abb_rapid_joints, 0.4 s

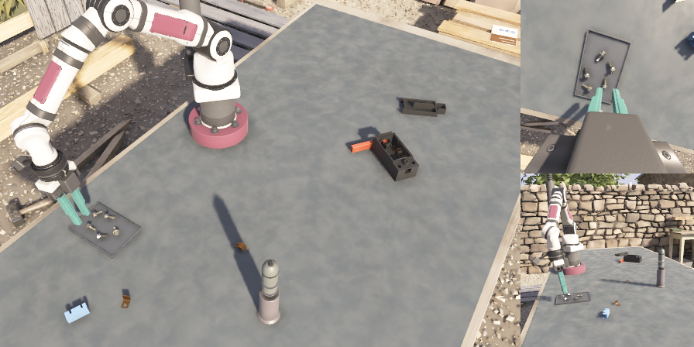R joints 143 50 82 -6 60 -132, -354 -305 58, 11 -8 -99, -55 -84 1, 18. Camera -66 -1007 880, 13 67 -73, 98 -18 0
MoveAbsJ [143.2,49.5,82.2,-6.1,60.0,-132.4], vmax, fine, tool0;
g_MoveTo 18.2;

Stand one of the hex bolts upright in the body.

MoveAbsJ [143.6,49.5,82.4,-6.5,59.7,-132.4], vmax, fine, tool0;
